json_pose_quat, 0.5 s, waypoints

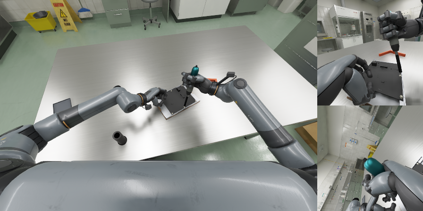R 491 -103 204, -18 97 17, 92 23 -31, 0, tips 38 59 104, 24 38 69, 6 37 68, -13 34 63. L 472 -30 54, -1 -60 -80, -92 32 -23, 1, tips 17 -34 108, 25 -59 109, 6 -44 75, -13 -40 67. Base. Head 0 60. Camera 118 0 613, 50 0 -87, 0 -100 0
{"right": {"position": [0.491, -0.103, 0.204], "rotation": [0.661, -0.484, -0.422, -0.387], "gripper": 0.000, "thumb": [0.038, 0.059, 0.104], "index": [0.024, 0.038, 0.069], "middle": [0.006, 0.037, 0.068], "ring": [-0.013, 0.034, 0.063]}, "left": {"position": [0.472, -0.030, 0.054], "rotation": [0.179, 0.523, -0.791, 0.262], "gripper": 0.001, "thumb": [0.017, -0.034, 0.108], "index": [0.025, -0.059, 0.109], "middle": [0.006, -0.044, 0.075], "ring": [-0.013, -0.040, 0.067]}, "base": [0.000, 0.000, 0.000], "head": [-0.002, 1.046]}

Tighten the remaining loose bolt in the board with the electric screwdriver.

{"right": {"position": [0.441, -0.074, 0.220], "rotation": [0.653, -0.400, -0.519, -0.379], "thumb": [0.037, 0.061, 0.104], "index": [0.024, 0.047, 0.056], "middle": [0.008, 0.044, 0.059], "ring": [-0.013, 0.042, 0.055]}, "left": {"position": [0.471, -0.031, 0.054], "rotation": [0.179, 0.522, -0.792, 0.262], "gripper": 0.000, "index": [0.024, -0.059, 0.109], "middle": [0.006, -0.044, 0.074], "ring": [-0.013, -0.040, 0.066]}, "base": [0.000, 0.000, 0.001], "head": [-0.004, 1.046]}
